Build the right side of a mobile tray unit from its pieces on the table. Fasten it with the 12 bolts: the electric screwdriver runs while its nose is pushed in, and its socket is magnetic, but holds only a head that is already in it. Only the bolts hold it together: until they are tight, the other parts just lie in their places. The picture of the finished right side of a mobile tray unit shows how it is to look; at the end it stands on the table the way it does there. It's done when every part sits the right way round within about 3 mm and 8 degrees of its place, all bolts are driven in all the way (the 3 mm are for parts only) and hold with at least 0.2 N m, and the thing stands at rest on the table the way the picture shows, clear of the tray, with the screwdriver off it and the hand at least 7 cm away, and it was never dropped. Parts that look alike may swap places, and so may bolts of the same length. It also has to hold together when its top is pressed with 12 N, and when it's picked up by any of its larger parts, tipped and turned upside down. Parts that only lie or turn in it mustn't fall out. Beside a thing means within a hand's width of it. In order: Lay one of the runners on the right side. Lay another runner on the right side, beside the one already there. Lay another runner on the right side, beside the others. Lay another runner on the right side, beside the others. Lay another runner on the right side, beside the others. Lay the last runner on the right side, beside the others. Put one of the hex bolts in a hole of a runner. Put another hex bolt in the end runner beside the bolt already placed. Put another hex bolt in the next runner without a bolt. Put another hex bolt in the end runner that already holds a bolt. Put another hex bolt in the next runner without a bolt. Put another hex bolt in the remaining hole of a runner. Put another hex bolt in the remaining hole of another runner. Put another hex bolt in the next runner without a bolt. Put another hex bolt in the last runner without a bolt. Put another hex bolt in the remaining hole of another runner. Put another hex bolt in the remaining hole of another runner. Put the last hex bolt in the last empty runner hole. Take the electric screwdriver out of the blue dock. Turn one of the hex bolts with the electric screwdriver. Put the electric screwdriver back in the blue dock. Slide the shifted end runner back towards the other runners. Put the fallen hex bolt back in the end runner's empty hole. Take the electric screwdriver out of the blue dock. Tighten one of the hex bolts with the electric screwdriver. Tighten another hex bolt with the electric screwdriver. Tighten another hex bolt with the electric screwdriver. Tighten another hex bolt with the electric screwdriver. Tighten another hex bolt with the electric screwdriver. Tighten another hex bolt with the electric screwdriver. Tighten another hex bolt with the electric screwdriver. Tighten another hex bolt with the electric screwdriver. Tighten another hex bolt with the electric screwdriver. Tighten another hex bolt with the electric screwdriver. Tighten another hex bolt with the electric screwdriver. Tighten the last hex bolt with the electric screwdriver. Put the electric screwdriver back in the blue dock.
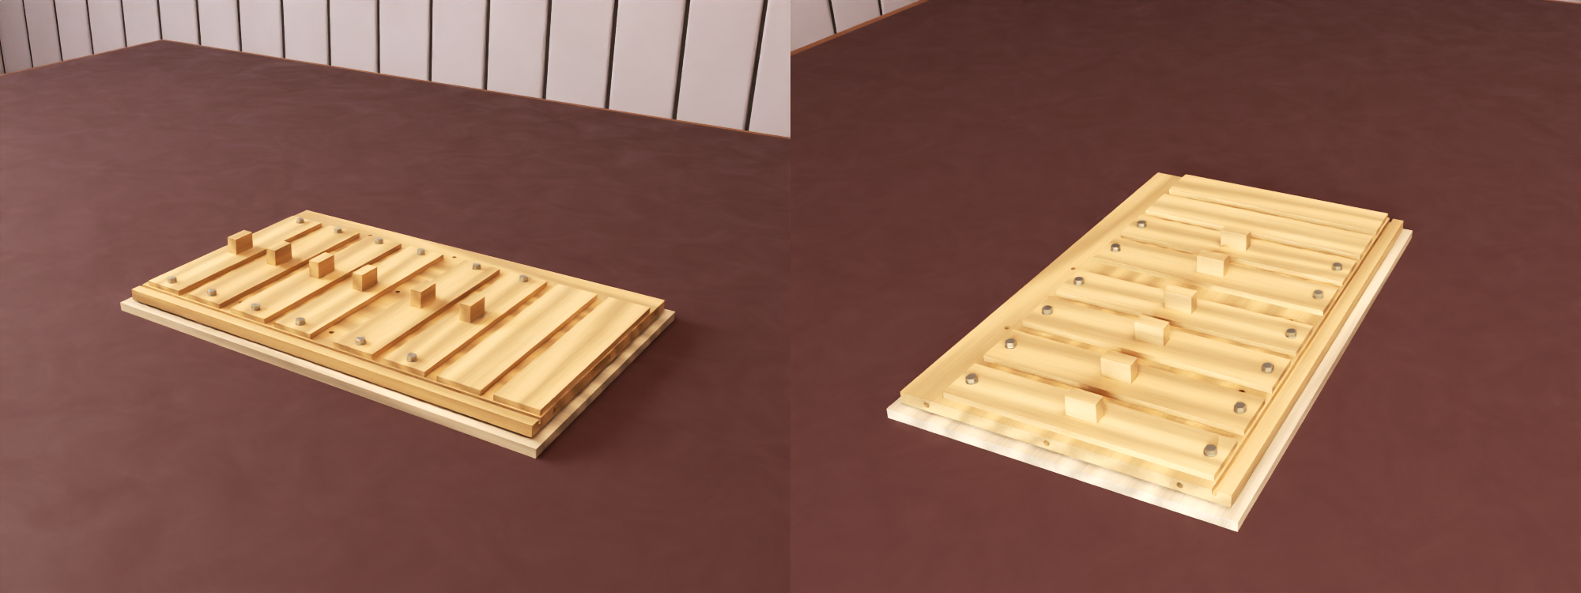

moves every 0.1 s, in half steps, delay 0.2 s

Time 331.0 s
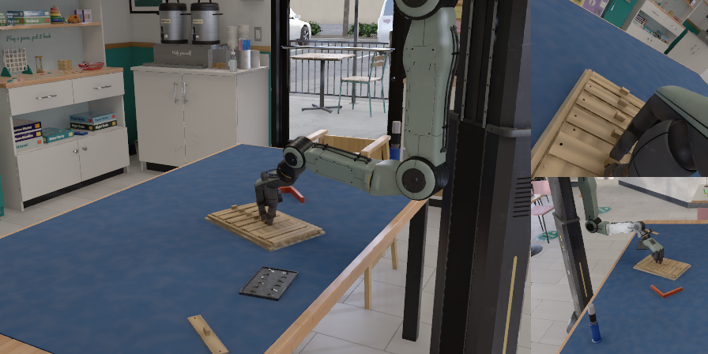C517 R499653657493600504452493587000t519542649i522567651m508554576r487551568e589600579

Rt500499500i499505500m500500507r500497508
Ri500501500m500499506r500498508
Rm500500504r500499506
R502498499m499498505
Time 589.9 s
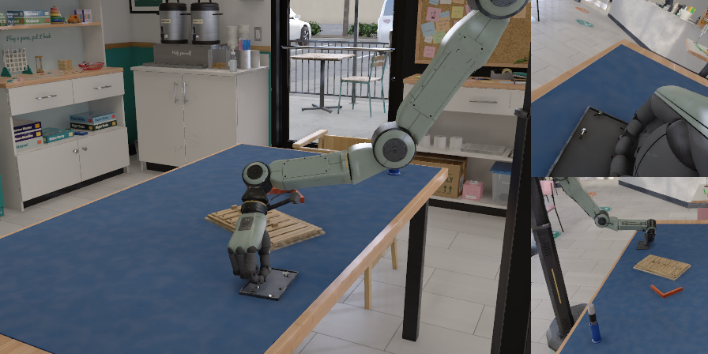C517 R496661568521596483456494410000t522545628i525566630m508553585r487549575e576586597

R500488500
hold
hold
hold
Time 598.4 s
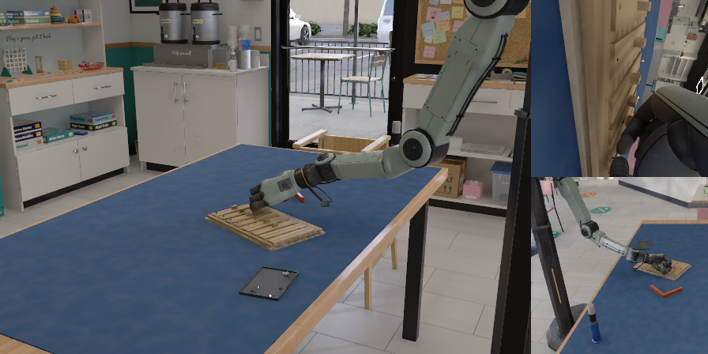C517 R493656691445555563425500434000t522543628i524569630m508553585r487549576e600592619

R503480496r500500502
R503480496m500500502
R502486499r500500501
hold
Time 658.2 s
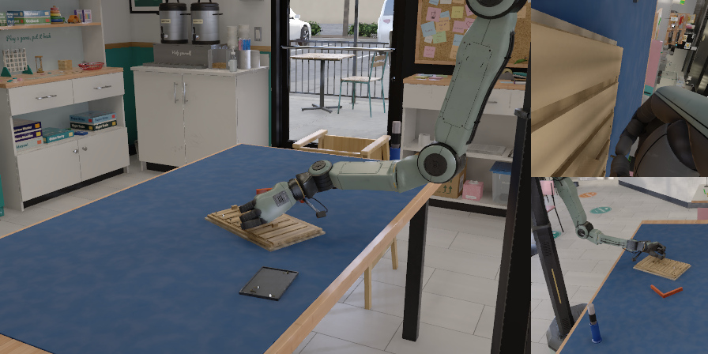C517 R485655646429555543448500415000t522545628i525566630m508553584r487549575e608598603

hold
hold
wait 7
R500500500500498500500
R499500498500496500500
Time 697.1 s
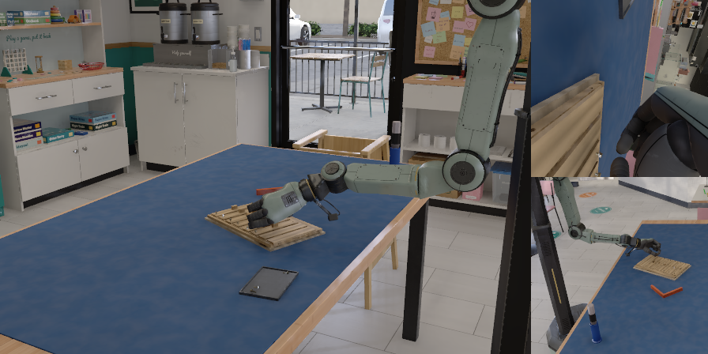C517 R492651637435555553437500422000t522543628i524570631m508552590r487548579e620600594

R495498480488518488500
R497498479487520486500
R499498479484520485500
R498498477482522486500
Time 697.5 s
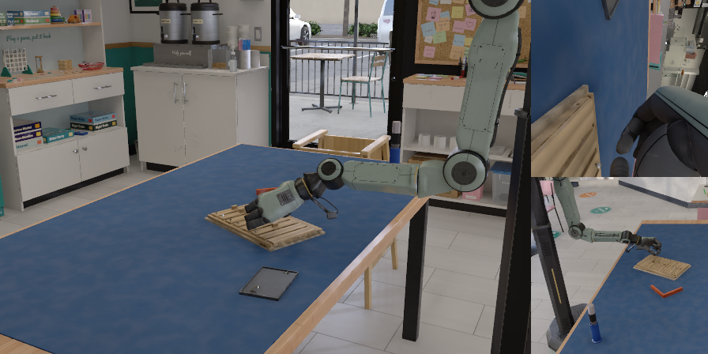C517 R491651634446564554429499430000t522543628i524570631m508552590r487548579e620600593

R498498477481524487500
R497500475480526485500
R498500472478530486500
R497498470476532487500
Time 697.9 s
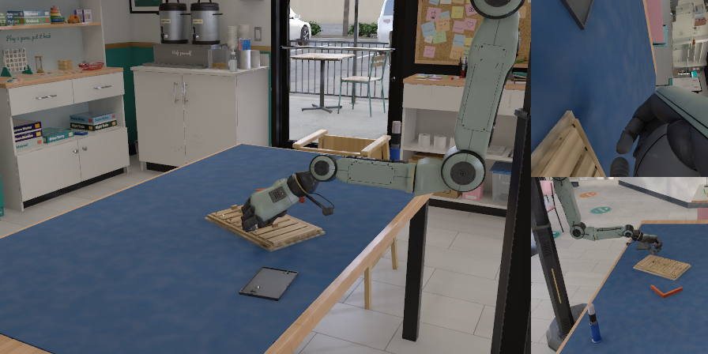C517 R491651629462576553418499443000t522543628i524570631m508552590r487548579e618600593

R498500468476534487500
R501502464475538490500
R502502462472542493500
R501500460473546495500
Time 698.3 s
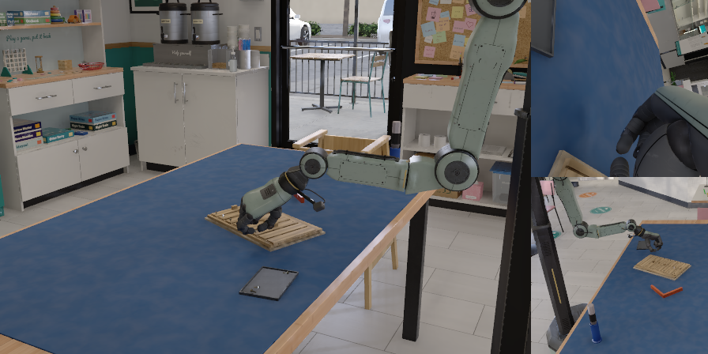C517 R491652623483587546406500465000t522543628i524570631m508552590r487548579e613599593

R502502457475548494500
R501502455477548498500
R503504454479548501500
R503506454483550501500
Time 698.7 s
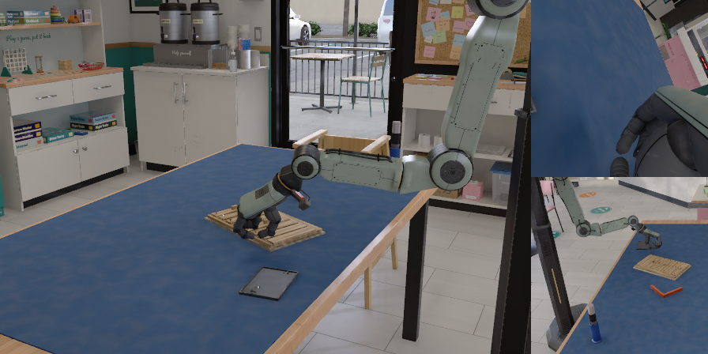C517 R492652613500595530400500499000t522543628i524570631m508552590r487548579e608598592

R502504453486552502500
R503502450487554504500
R506504448488554503500
R506504448491556504500
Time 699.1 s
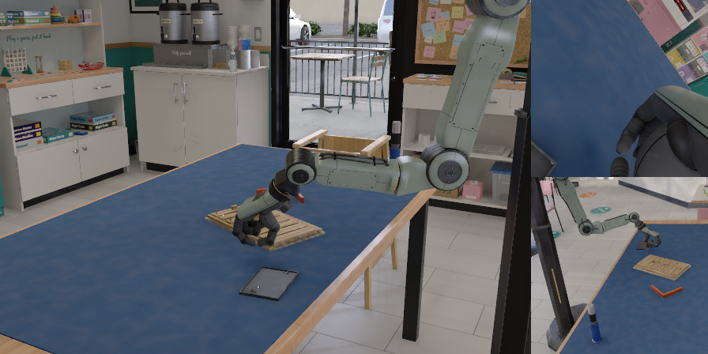C517 R492653603507599516407500538000t522543628i524570631m508552590r487548579e604598589

R507506446493558503500
R506504444492558506500
R505504442492558506500
R505504445493558508500
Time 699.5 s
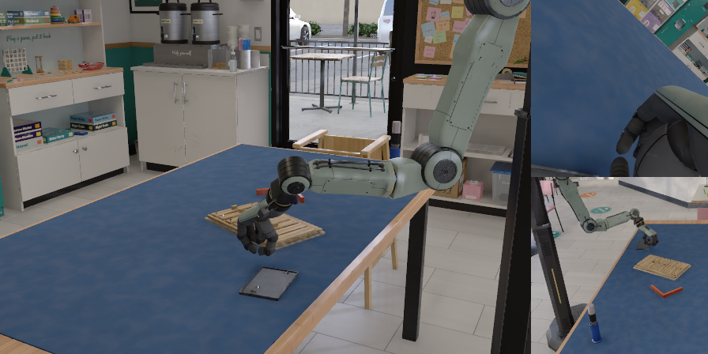C517 R493654591507600505432501573000t522543628i524570631m508552590r487548579e598596585

R505504446494558510500
R507504446492556511500
R507504446493556514500
R510504446495556518500
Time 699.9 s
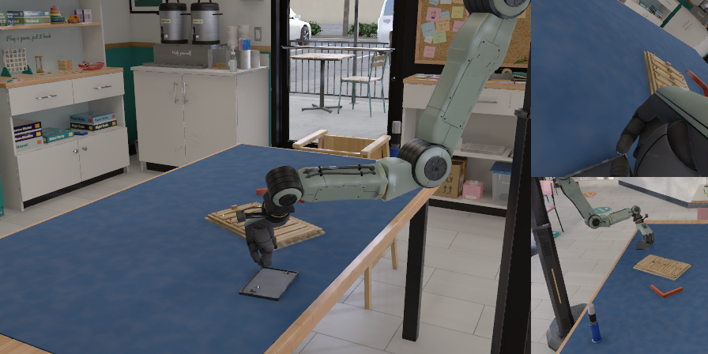C517 R494655579500600499471501596000t522543628i524570631m508552590r487548579e589592578

R513504447496554520500
R511506453498548519500
R509506458500540518500
R506506471500530513500
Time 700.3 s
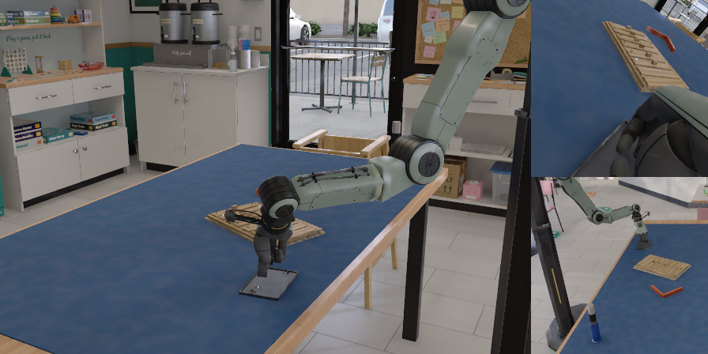C517 R496656567484599499513503599000t522543628i524570631m508552590r487548579e583588571

R504504480500520509500
R502502490500510504500
R498498496498504501500
hold
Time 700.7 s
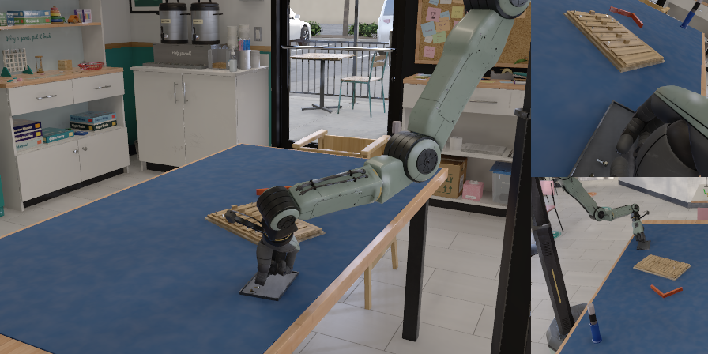C517 R497657560474596505536505593000t522543628i524570631m508552590r487548579e579585566

R500500500
hold
hold
hold
hold
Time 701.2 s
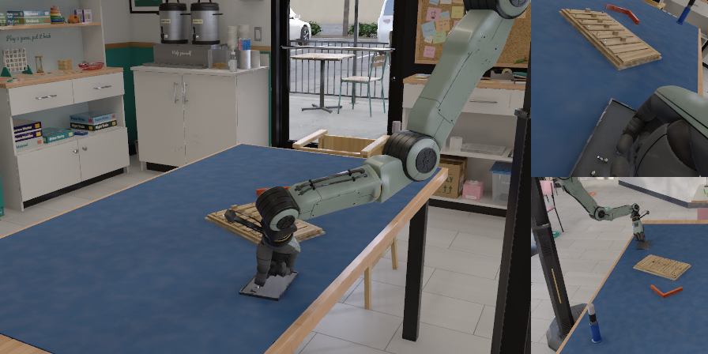C517 R497657560473596505538506593000t522543628i524570631m508552590r487548579e579585566

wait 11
R498500501
R496504502
R493508503500502500500
R489514505500504500500
R487518506500506500500
R490516503
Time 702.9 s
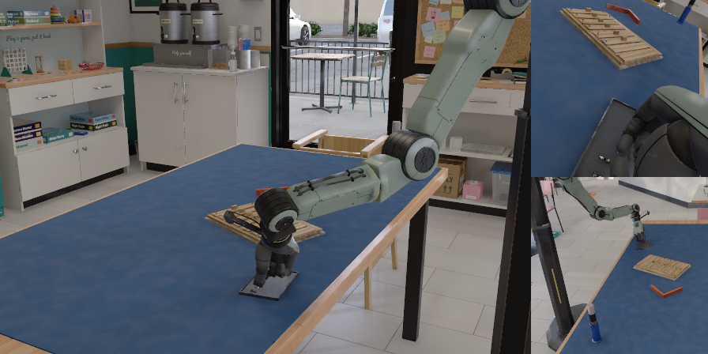C517 R496658560473596505538506592000t522543628i524570631m508552590r487548579e578584565

R496514500
R498508501
R500504500
R500502500
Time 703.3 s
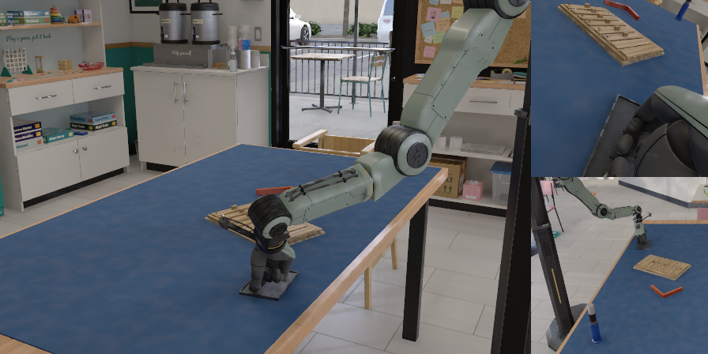C517 R494661561473596506541506591000t522543628i524570631m508552590r487548579e574581564

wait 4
Ri499500500
hold
Rt500503500i500497500
Rt500505500i500495500
hold
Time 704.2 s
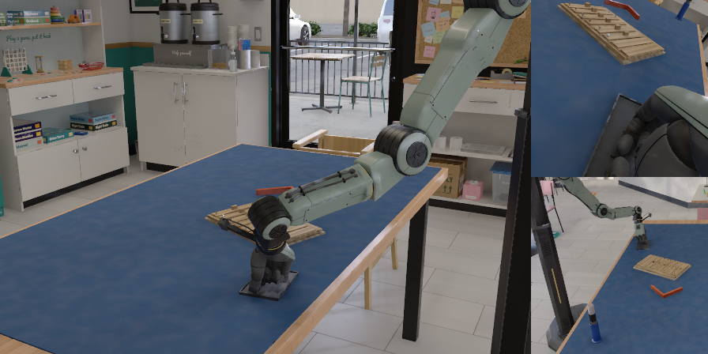C517 R494662561473596506540506591000t522543628i524569630m508552590r487548579e573581564

Rt501500500i500498500
Rt501500499i500499499m500500499r500500499
Rm500500497r500501498
Rt500502499i500499499m500500496r500500497
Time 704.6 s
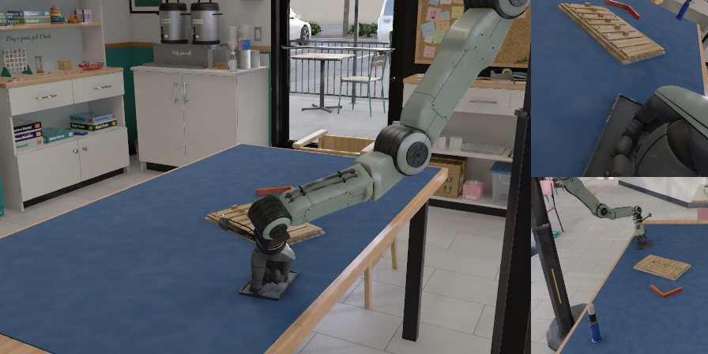C517 R494662561473596506540506591000t522546629i525566631m508552590r487548579e573581564

Rr500500497
R500500500m500500498r500500498
R500498500
Rm500500499
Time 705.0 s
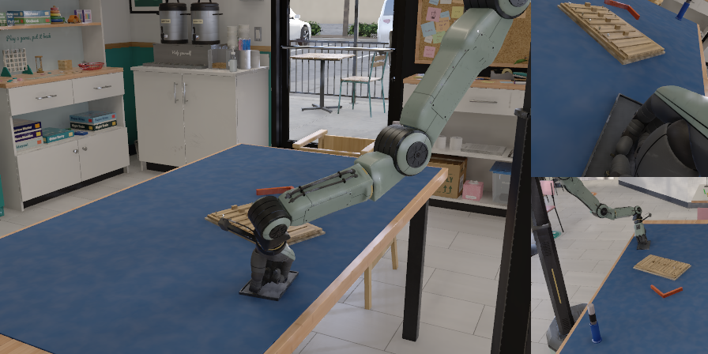C517 R494662561473596506540506591000t522546628i525566630m508552586r487549576e573581564

R500496500m500500499r500500499
R500492500
R500490500
R500488500
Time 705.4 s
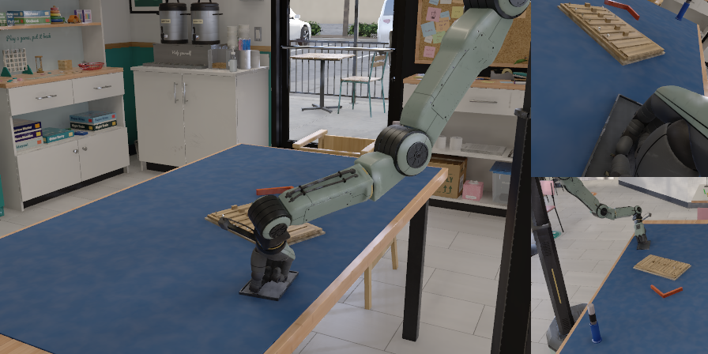C517 R494661561473596506540506591000t522546628i525566630m508553584r487549575e574581564

R500484500
R500486500
hold
hold
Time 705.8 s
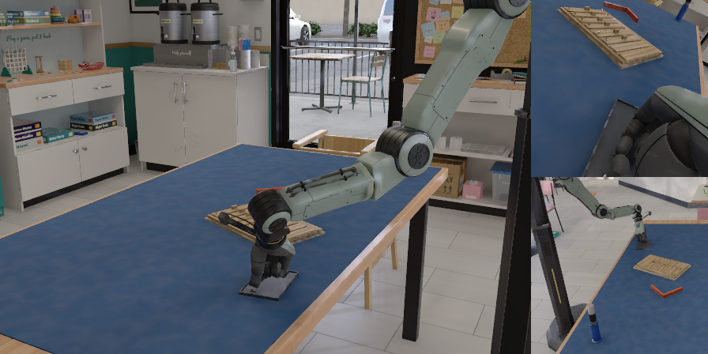C517 R494658561473596506540506591000t522546628i525566630m508553584r487549575e575582565

R500500500
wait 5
R499498507499498498500
R499494516500494496500
R502492532498490492500
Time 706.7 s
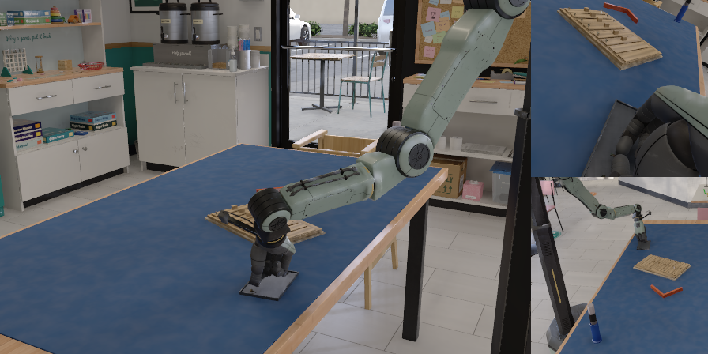C517 R494658561474596506540506591000t522546628i525566630m508553584r487549575e575582565

R504490549496484487500
R502488565496478482500
R502486574497474479500
R502484579498472477500
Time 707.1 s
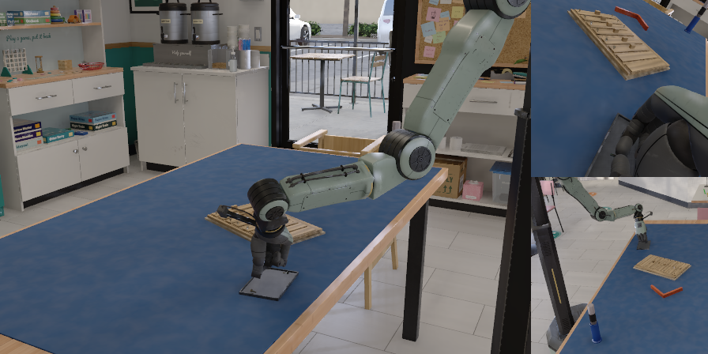C517 R495656570482598501531505595000t522546628i525566630m508553584r487549575e577585569

R502484579498472477500
R503486576500472478500
R503490576502472477500
R500492575502472477500
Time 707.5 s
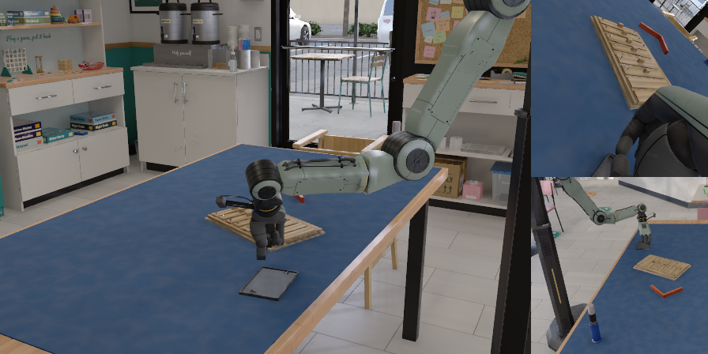C517 R496652587500600496511504599000t522546628i525566630m508553584r487549575e580588578

R500492575503472479500
R502494574505472478500
R503496572507472477500
R501498572508472479500
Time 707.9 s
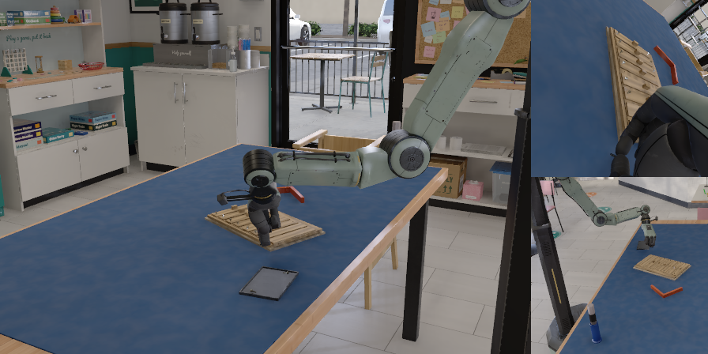C517 R497651604518598498490504599000t522546628i525566630m508553584r487549575e579588584

R500500575508474479500
R502498574509474478500
R503496576512472479500
R503494576513472481500
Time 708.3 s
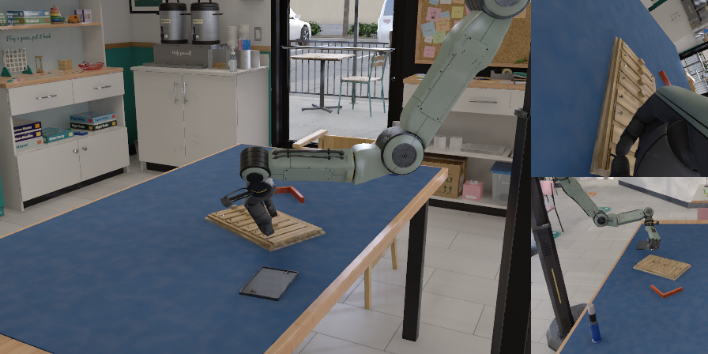C517 R499650620535593508470503595000t522546628i525566630m508553584r487549575e577587589

R504494573513472481500
R506496573514472482500
R508496572516472481500
R508498572516472483500
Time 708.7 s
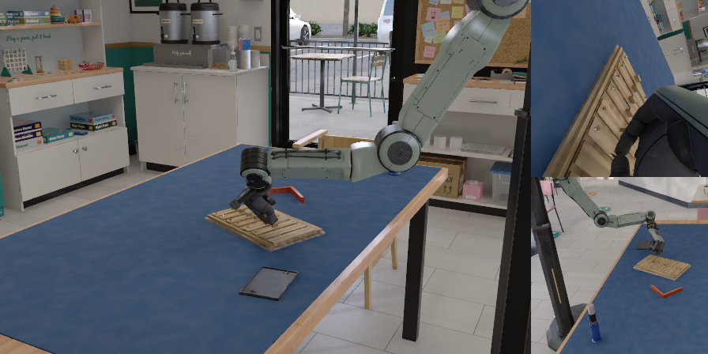C517 R500649638546585524451502587000t522546628i525566630m508553584r487549575e577587593

R508500572516472483500
R509502569517472485500
R509504569520472486500
R509508571520472486500
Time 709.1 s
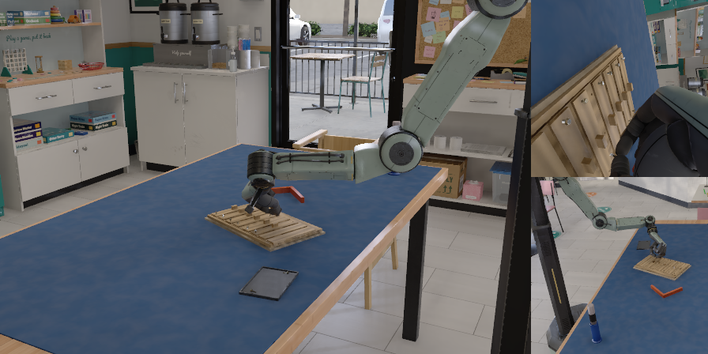C517 R502648654551574544434501575000t522546628i525566630m508553584r487549575e580588597

R509512571518472487500
R510514562517474490500
R508516549514480493500
R505520533511486495500
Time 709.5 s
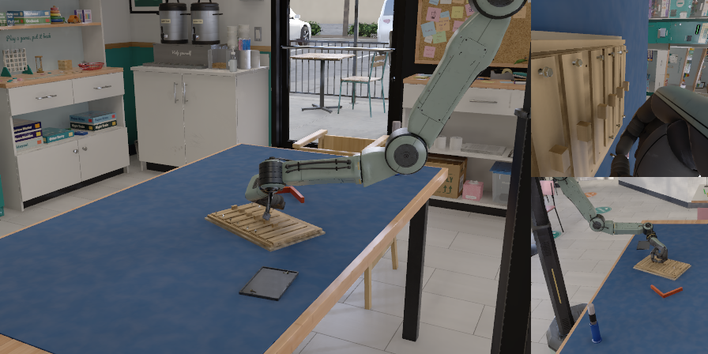C517 R505650671548561563420501560000t522546628i525566630m508553584r487549575e584590600

R501520520506492499500
R499516507503496501500
R499510503
R500506500
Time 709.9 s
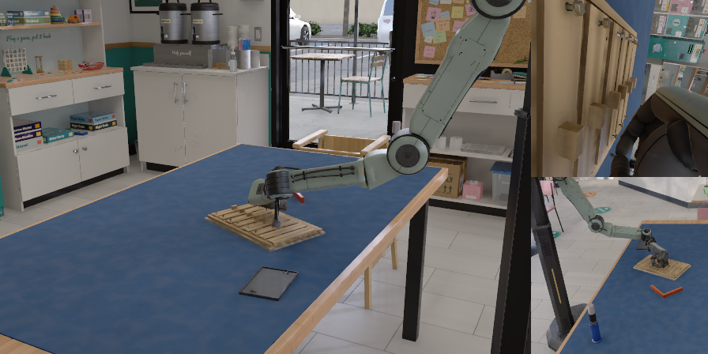C517 R506654678544555571415500552000t522546628i525566630m508553584r487549575e586591602

hold
hold
hold
hold
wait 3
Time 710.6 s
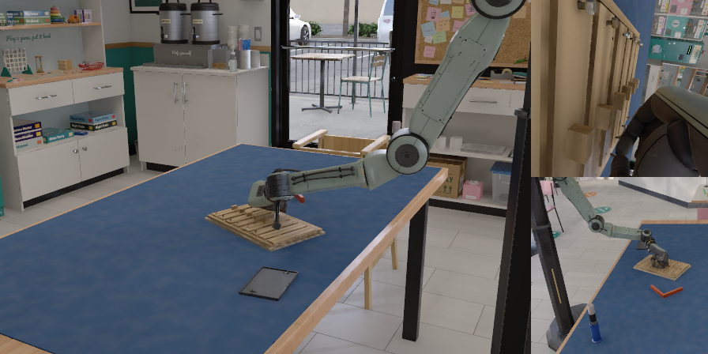C517 R506655678543555571415500552000t522546628i525566630m508553584r487549575e586591602

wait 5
R499502498
R501506497
hold
hold
hold
hold
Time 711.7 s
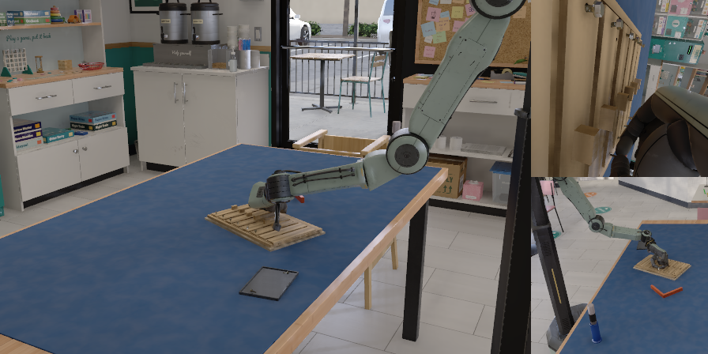C517 R506655677543555571415500552000t522546628i525566630m508553584r487549575e586591602

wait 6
R500502500
R500504500
R499506498
hold
hold
R500500500
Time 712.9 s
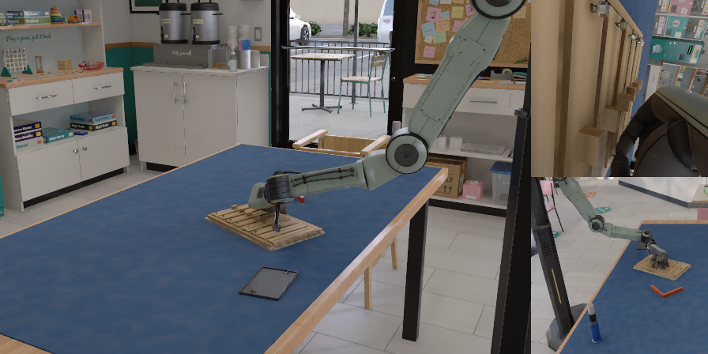C517 R506656677544555571415500552000t522547628i525566630m508552584r487549575e585591602

hold
hold
hold
Rt500501500
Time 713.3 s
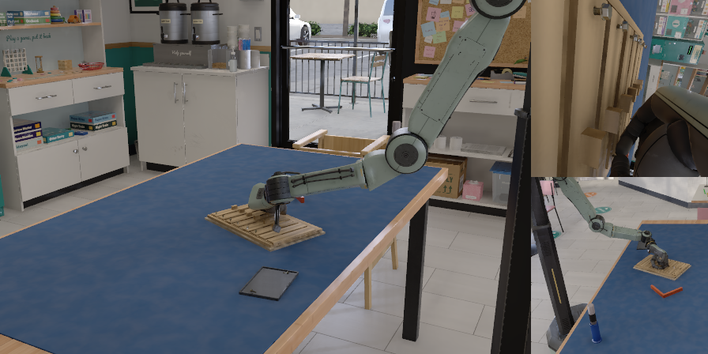C517 R505656677543555571415500552000t522547628i525566630m508552584r487549575e585591602

Rt500499500i500501500
hold
hold
Rt500498500i500503500m500500502r500500502
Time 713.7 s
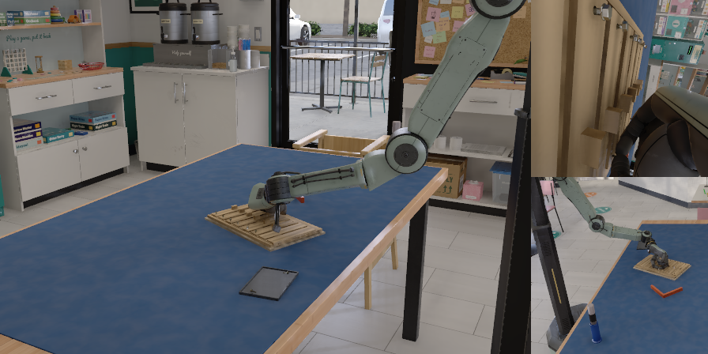C517 R505656677543555571415500552000t522547628i525566630m508552584r487549575e585591602

Rt500498500m500500504r500500503
Rt500498500m500500504r500500504
Rm500500503
R500498500r500500502
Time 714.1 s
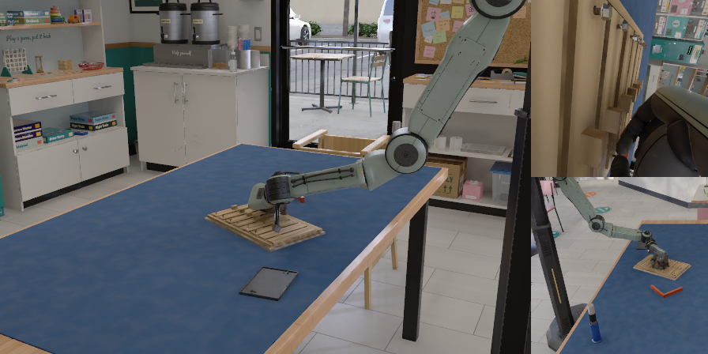C517 R505656677543555571415500552000t522545628i525569630m508552586r487549576e585591602

R499494498
R498490496
R498484496t500499501
R498480496
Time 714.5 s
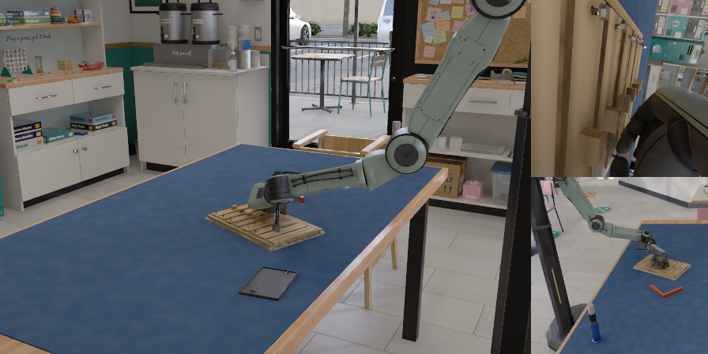C517 R505656677543555571415500552000t522544628i525570630m508552589r487549579e586591602

R496478497
R496484497
hold
hold
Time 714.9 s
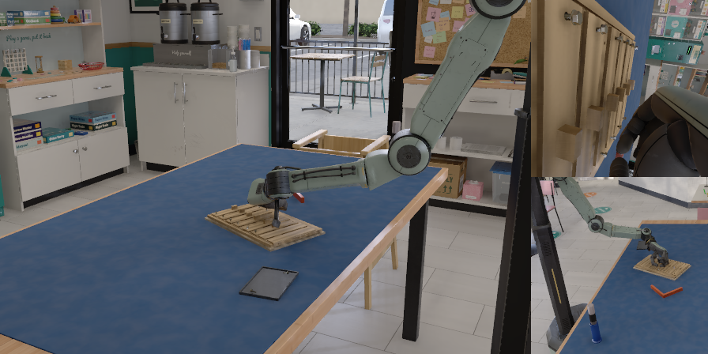C517 R505652676543555571415500552000t522543629i525570630m508552589r487549579e587591601

hold
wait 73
R501498497
R499498489498496501500
R499498479495492503500
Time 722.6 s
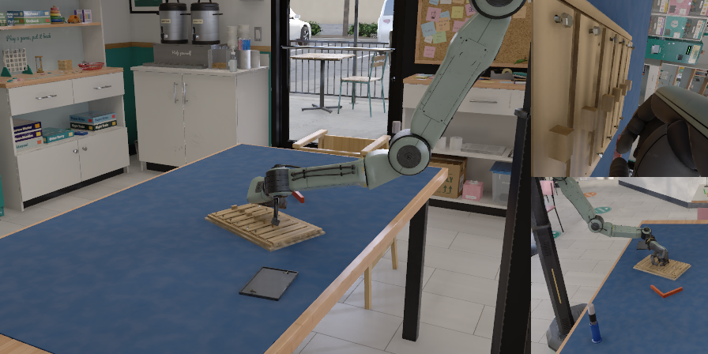C517 R505651676543555571415500552000t522543629i525570630m508552589r487549579e587591601

R498494459491488504500
R495490443487482506500
R494490427484476508500
R491488416479474508500
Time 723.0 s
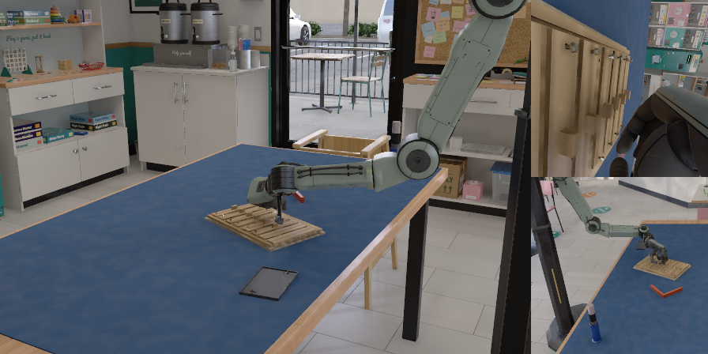C517 R504650669537560571411500545000t522543629i525570630m508552589r487549579e592594599

R491492411477474507500
R491496411477474507500
R494500414478472506500
R493502417478472504500
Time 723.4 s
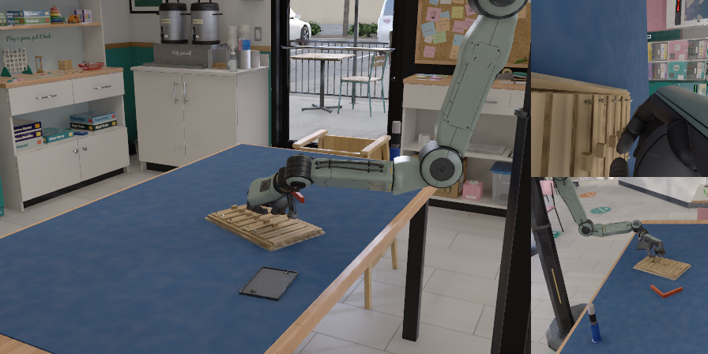C517 R501649650519572566404500527000t522543629i525570630m508552589r487549579e604598594

R492504418475472503500
R489504417474474501500
R489504417476474500500
R489504417475472499500
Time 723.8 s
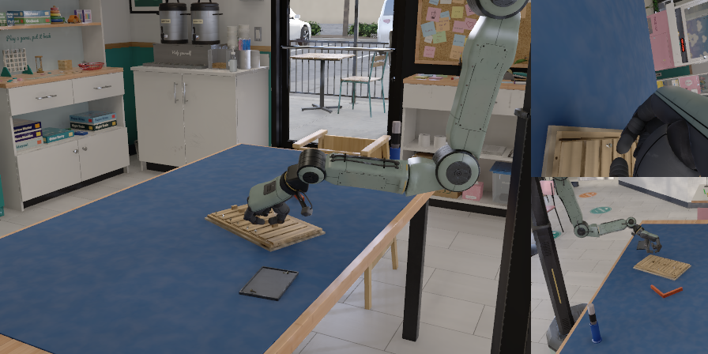C517 R499649631503583555400500505000t522543629i525570630m508552589r487549579e612599592

R490504414476472496500
R489502412476472496500
R490504414476472496500
R491506416475472494500
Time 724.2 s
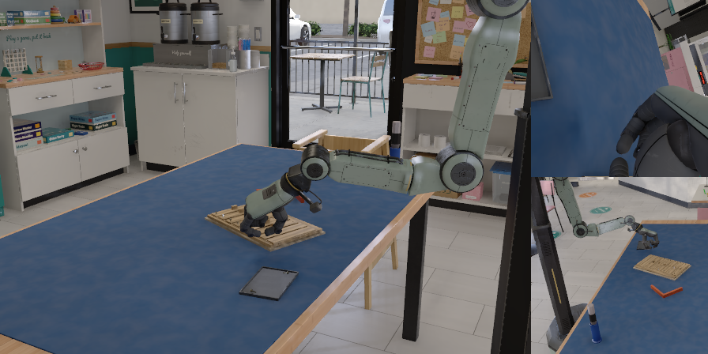C517 R496650611494591540401501484000t522543629i525570630m508552589r487549579e614599591

R488506415474472492500
R484506415476472492500
R484510417477472489500
R487514417477472489500
